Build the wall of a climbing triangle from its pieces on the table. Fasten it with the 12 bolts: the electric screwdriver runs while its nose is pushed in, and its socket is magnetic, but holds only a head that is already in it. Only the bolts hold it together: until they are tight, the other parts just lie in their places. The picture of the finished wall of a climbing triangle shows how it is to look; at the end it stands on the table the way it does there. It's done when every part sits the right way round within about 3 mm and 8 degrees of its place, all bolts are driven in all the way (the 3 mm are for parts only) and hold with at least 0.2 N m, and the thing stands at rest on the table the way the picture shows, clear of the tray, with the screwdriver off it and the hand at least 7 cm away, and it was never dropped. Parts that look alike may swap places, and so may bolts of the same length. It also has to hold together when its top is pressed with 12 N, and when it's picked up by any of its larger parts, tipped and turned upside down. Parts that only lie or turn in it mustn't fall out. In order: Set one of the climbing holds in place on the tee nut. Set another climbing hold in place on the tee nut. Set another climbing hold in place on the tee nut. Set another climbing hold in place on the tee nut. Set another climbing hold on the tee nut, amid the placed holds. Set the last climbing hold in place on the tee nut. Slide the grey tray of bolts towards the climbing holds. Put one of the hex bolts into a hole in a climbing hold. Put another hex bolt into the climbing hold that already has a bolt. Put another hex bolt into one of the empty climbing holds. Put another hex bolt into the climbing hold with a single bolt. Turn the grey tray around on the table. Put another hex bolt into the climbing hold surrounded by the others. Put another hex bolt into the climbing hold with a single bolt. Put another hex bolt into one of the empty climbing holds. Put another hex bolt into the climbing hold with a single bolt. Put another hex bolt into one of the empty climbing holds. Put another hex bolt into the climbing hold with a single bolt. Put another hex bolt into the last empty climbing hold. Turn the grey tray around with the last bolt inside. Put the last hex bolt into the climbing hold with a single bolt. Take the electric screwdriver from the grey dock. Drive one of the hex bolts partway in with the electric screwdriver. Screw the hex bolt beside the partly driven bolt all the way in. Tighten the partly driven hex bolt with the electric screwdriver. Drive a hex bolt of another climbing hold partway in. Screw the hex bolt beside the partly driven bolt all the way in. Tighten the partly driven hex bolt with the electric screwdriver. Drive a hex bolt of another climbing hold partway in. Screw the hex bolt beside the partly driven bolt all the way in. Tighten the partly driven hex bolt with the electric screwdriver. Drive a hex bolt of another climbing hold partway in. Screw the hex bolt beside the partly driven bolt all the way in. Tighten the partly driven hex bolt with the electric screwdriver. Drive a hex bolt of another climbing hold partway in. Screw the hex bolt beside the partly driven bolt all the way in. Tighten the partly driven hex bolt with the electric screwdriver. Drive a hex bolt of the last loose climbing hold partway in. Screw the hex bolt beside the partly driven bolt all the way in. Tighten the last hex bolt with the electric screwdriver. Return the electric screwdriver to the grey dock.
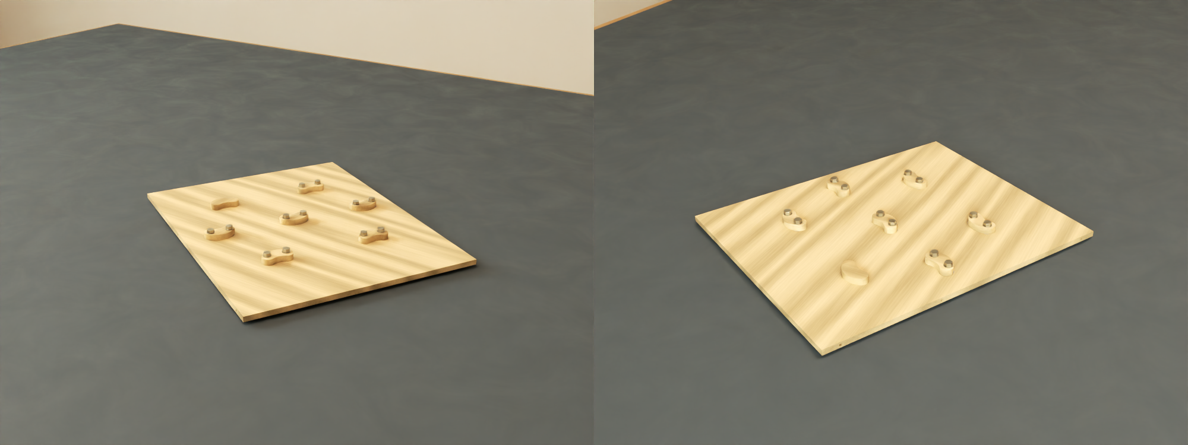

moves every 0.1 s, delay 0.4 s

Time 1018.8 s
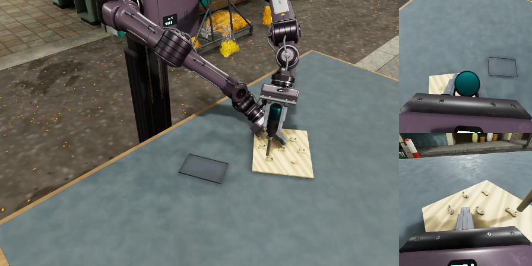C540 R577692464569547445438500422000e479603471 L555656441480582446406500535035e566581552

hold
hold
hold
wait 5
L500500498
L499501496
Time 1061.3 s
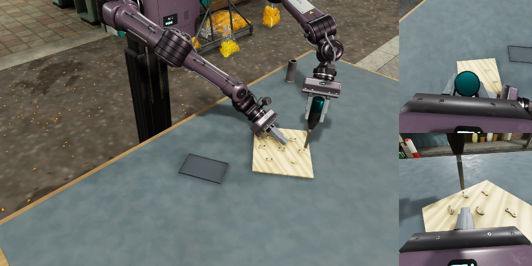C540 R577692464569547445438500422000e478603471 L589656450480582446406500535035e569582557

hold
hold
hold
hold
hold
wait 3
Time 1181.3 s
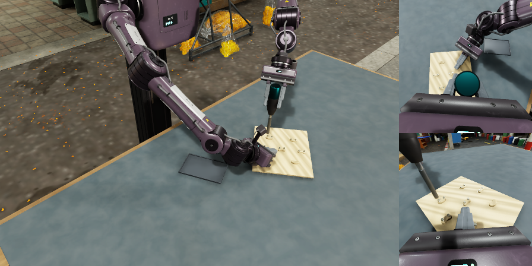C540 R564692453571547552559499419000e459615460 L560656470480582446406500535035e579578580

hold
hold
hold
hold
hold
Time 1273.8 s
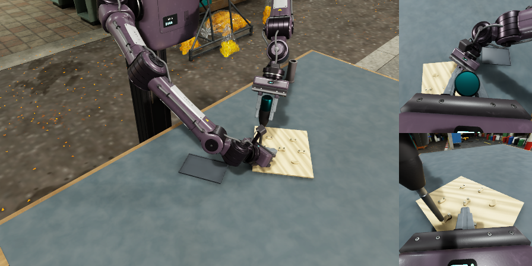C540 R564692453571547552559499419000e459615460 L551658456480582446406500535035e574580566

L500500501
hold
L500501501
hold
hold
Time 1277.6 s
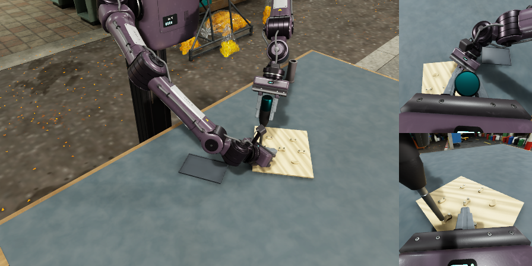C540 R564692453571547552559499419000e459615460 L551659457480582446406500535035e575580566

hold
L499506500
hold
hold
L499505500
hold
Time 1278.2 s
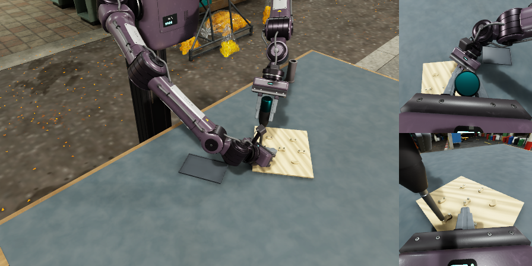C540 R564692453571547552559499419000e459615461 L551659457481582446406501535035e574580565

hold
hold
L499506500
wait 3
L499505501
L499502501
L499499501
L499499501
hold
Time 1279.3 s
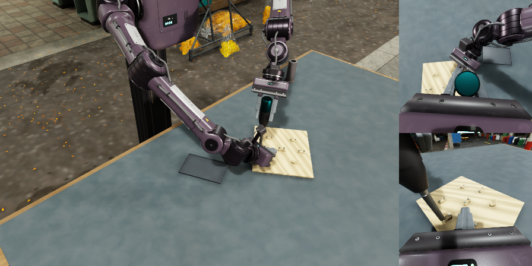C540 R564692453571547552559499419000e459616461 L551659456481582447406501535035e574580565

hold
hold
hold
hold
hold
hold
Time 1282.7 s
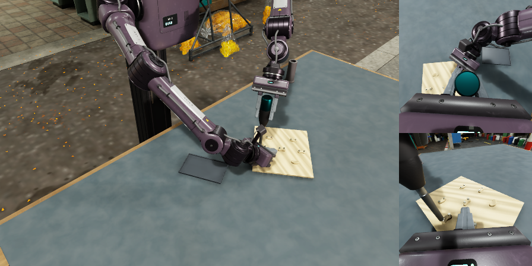C540 R564692453571547552559499420000e459615460 L551658457480582447406500535035e574580566

hold
hold
hold
hold
hold
hold
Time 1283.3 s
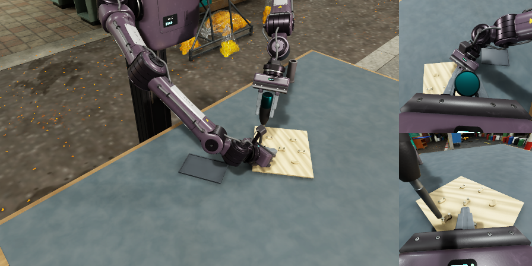C540 R564692453571547552559499419000e459615460 L551656457480582446406500535035e575579566

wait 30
L501499502
L504500502
L506501503
L506502503
L505503503
L502504502
L500505501
L499504500
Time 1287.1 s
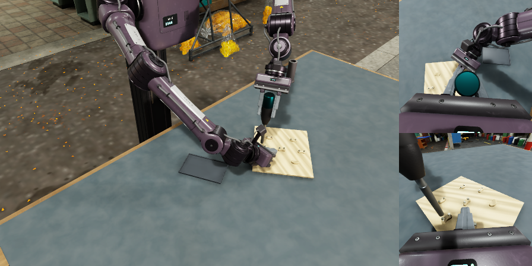C540 R564692453571547552559499419000e459615460 L553656457480582446406500535035e575579567

Le498499496
L499499500
L498499500
L497500500
hold
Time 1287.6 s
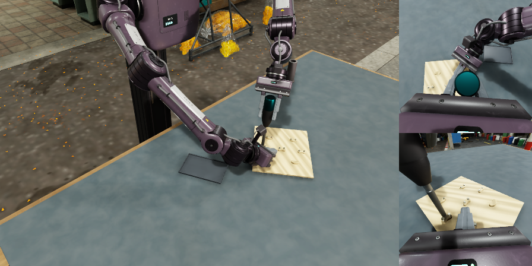C540 R564692453571547552559499419000e459615460 L553659458480582446406500535035e575580567

L499499500
L499497500
L500494501
L499492501
L497494500
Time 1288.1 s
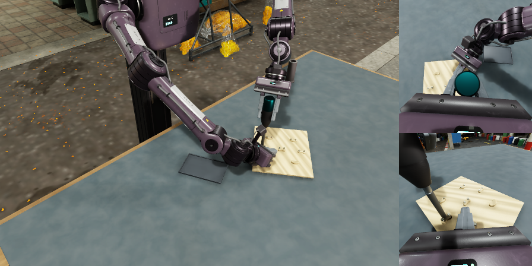C540 R564692453571547552559499419000e459615460 L553659457480582447406500535035e575580567

L495495500
L495495499
L496495499
L498497500
hold
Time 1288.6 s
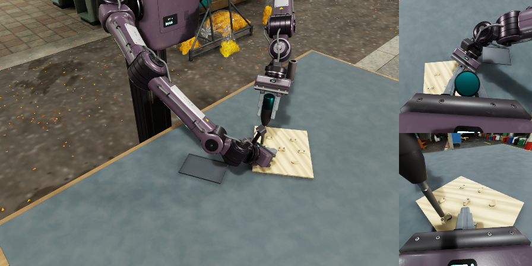C540 R564692453571547552559499419000e459615460 L552657457480582446406500535035e575578567

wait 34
L500501500
L500503500
L500503500
hold
L500501501
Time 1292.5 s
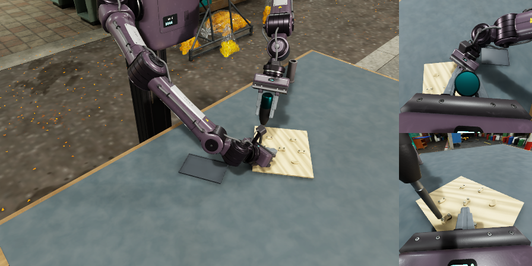C540 R564692453571547552559499419000e459615460 L551656457480582446406500535035e574578566

L500502501
L500502500
L500502500
hold
L499501501
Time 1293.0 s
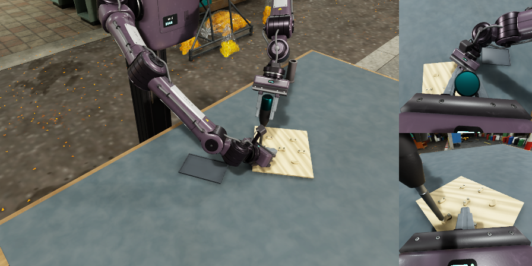C540 R564692453571547552559499419000e459615460 L551658456480582446406500535035e574579566

hold
hold
hold
hold
hold
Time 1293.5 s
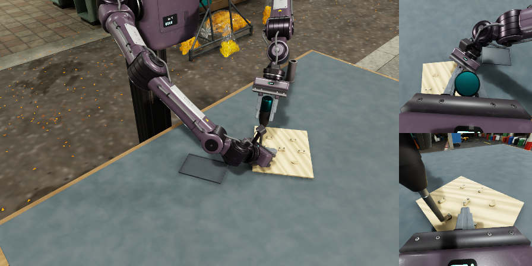C540 R564692453571547552559499419000e459615460 L551659456480582447406500535035e574580565

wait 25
L500501501
L500502501
L500504501
L500506500
L500506500
hold
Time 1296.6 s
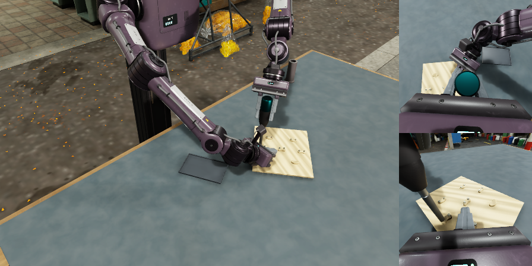C540 R564692453571547552559499419000e459615460 L551659456480582446406500535035e574580566

hold
hold
hold
L500504501
hold
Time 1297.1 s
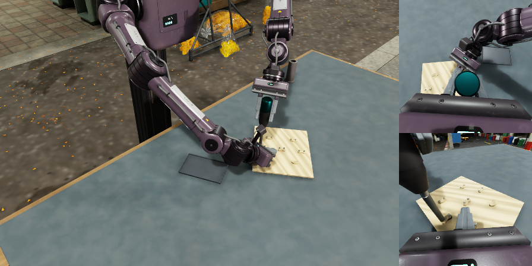C540 R564692453571547552559499419000e459615461 L551660456480582447406500535035e574580565

hold
hold
hold
L500504500
L499505500
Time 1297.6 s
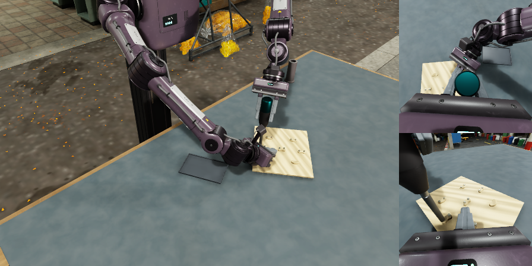C540 R564692453571547552559499419000e459615461 L551660456480582446406500535035e574580565

hold
hold
L500501500
L499497500
L499497500
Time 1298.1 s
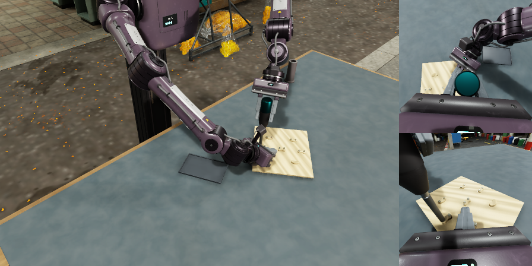C540 R564692453571547552559499419000e459615461 L551660456480582447406500535035e574580565

hold
hold
hold
hold
hold
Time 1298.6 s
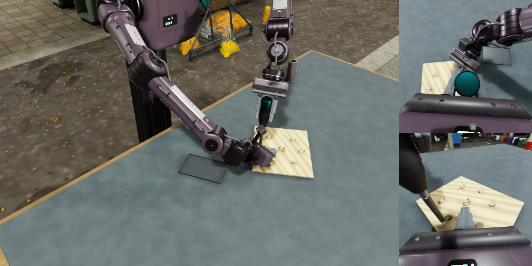C540 R564692453571547552559499420000e459615460 L551659456480582447406500535035e574580565

hold
hold
hold
hold
hold
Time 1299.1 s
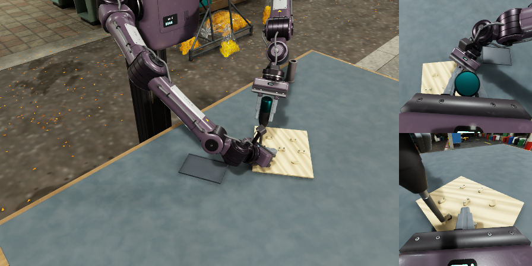C540 R564692453571547552559499419000e459615460 L551659456480582447406500535035e574580565

hold
hold
hold
hold
hold
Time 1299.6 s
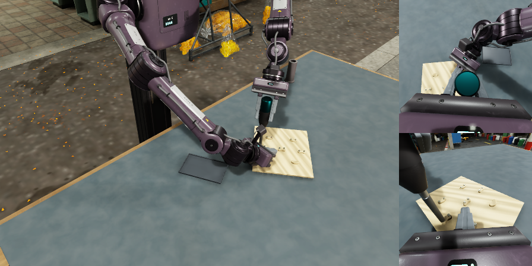C540 R564692453571547552559499419000e459615460 L551659456480582447406500535035e574580565

hold
hold
hold
hold
hold
hold
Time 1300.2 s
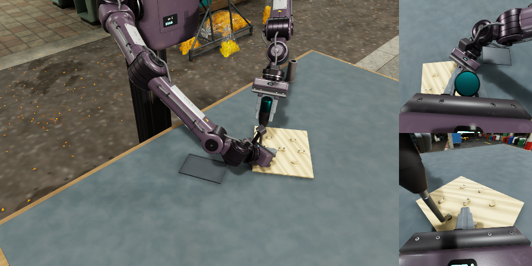C540 R564692453571547552559499419000e459615460 L551659456480582447406500535035e574580565

hold
hold
hold
hold
hold
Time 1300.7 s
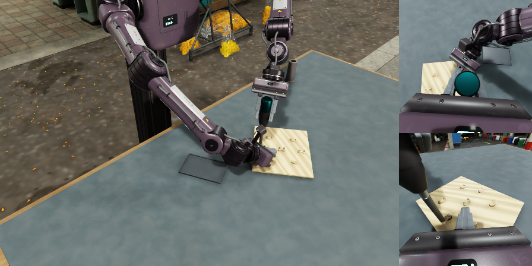C540 R564692453571547552559499419000e459615460 L551659456480582447406500535035e574580565

hold
L500497500
L500495501
L500492501
L500491501
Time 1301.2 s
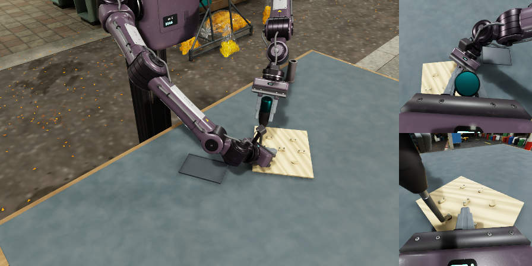C540 R564692453571547552559499419000e459615460 L551659456480582447406500535035e574580565

L503495501
L508497501
L510498501
L510498500
L507498500
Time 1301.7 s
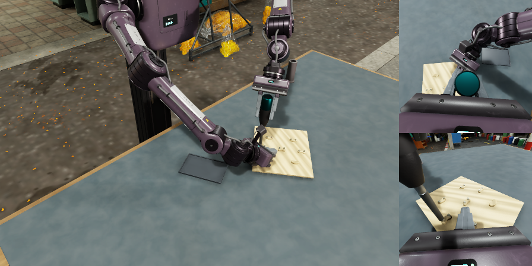C540 R564692453571547552559499419000e459615460 L551657456480582446406500535035e574579566

hold
hold
hold
hold
hold
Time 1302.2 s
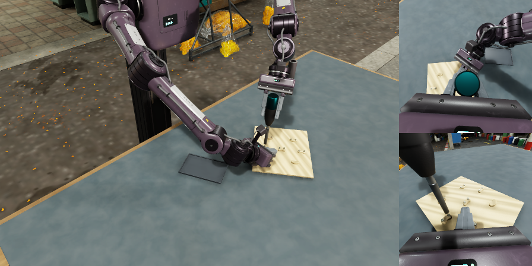C540 R564692453571547552559499419000e459615460 L555656456480582446406500535035e575579566

hold
hold
hold
hold
hold
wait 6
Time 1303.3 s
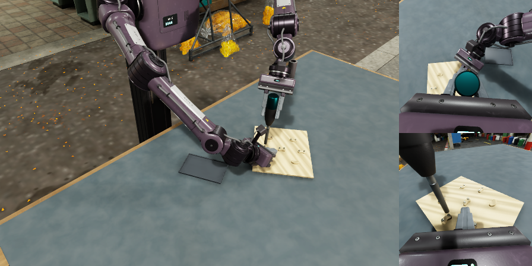C540 R564692453571547552559499419000e459615460 L555656456480582446406500535035e575579566

hold
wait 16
L499499499
L498499496
L497499494
L496500494
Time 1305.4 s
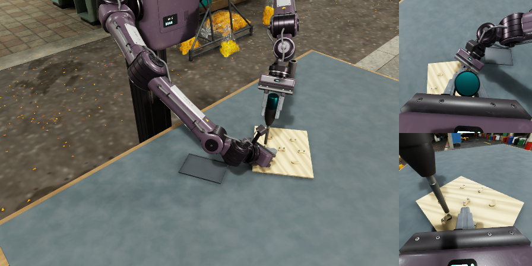C540 R564692453571547552559499419000e459615460 L555656456480582446406500535035e575579566

L496502495
L498504498
L500504501
L500503502
hold
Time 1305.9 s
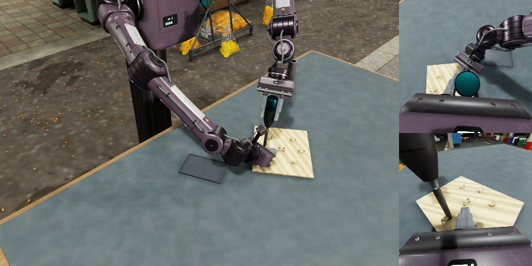C540 R564692453571547552559499419000e459615460 L554657453480582447406500535035e573579564

L501499503
hold
L501498503
L501498503
hold
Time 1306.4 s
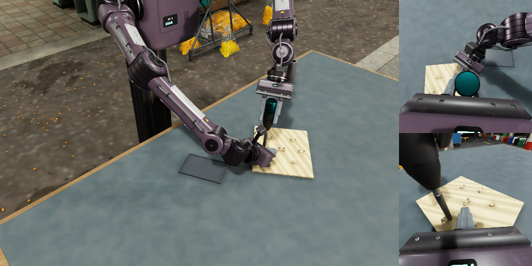C540 R564692453571547552559499419000e459615460 L554659453480582446406500535035e573580563

L500498500
L499496499
L499494501
L501494504
L502495506
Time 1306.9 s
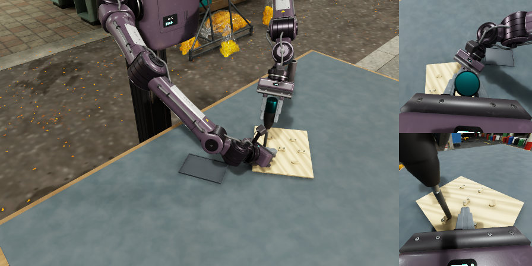C540 R564692453571547552559499419000e459615460 L554659454480582446406500535035e574580564

L502495507
L502495505
hold
L499499501
hold
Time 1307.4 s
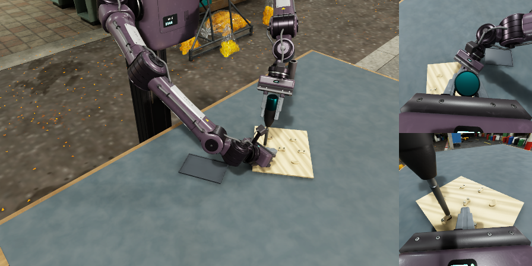C540 R564692453571547552559499419000e459615460 L555656455480582446406500535035e574579565

hold
hold
hold
hold
hold
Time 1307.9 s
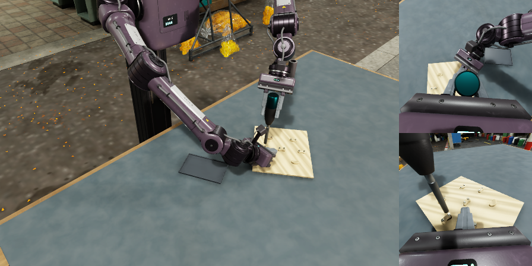C540 R564692453571547552559499419000e459615460 L555656456480582446406500535035e575578567

hold
hold
hold
hold
hold
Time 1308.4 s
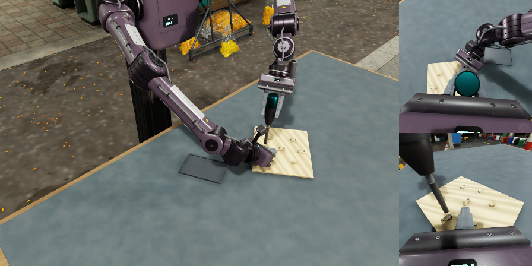C540 R564692453571547552559499419000e459615460 L555656456480582446406500535035e575578567

hold
hold
hold
hold
hold
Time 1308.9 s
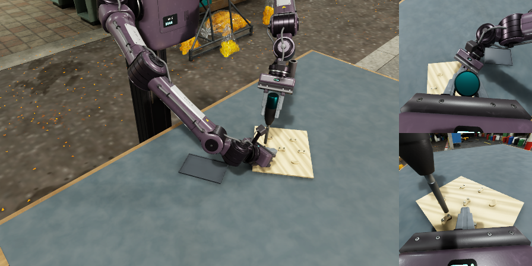C540 R564692453571547552559499419000e459615460 L555656456480582446406500535035e575578567

hold
hold
hold
hold
hold
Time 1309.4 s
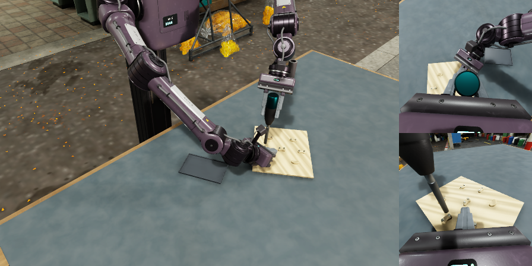C540 R564692453571547552559499419000e459615460 L555656456480582446406500535035e575578567

hold
hold
hold
hold
hold
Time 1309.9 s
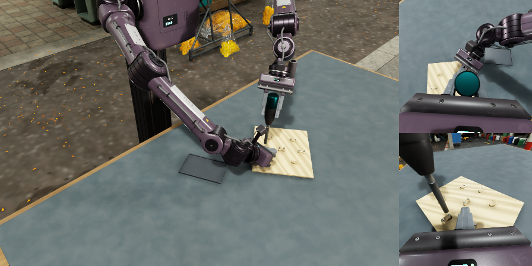C540 R564692453571547552559499419000e459615460 L555656456480582446406500535035e575578567

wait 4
L500499500
L500500497
L500501495
L500501493
L499501494
L499503496
L499505499
L500504501
L500501501
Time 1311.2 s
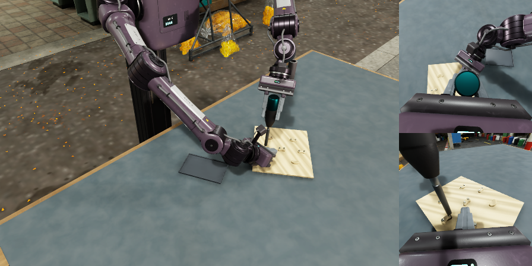C540 R564692453571547552559499419000e459615460 L555657454480582446406500535035e574579564

L501500502
L501500503
L500499504
L499499504
hold
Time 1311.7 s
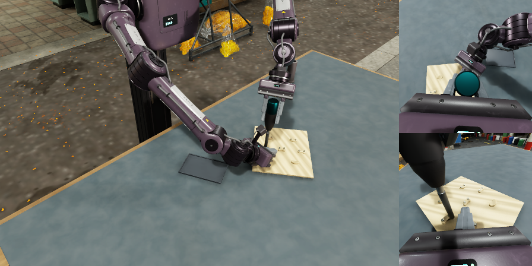C540 R564692453571547552559499419000e459615460 L555659453480582446406500535035e573580563

L500498501
L500496500
L499493500
L499493502
L500494505
